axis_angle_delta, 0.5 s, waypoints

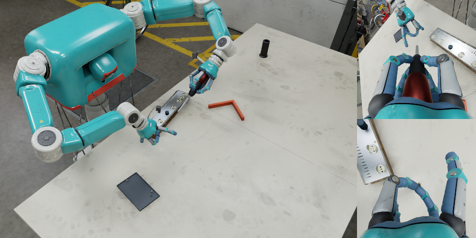R 456 -40 79, 21 48 -85, 60 -75 -28, 0, tips 0 -6 110, 75 0 122, 0 5 110, -81 0 120. L 489 161 224, -13 -78 -62, -99 6 13, 23, tips 0 19 121, 17 0 122, 0 -17 121, -18 0 121. Base. Camera 1098 -713 1091, -45 56 -70, 78 63 0

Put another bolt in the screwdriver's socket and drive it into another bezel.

right position: 0.0 3.4 0.0; rotation: -0.05 -0.57 0.82 30.3; thumb: 0.0 0.7 -0.5; index: 0.0 0.0 0.0; middle: 0.0 -1.0 -0.8; ring: -0.3 0.0 -0.2
left position: 0.0 0.0 -0.2; gripper: 0.8; thumb: 0.0 -2.1 -1.3; index: -3.2 0.2 -2.3; middle: -0.1 3.1 -2.2; ring: 3.2 0.2 -2.3
base: 0.0 0.0 0.0
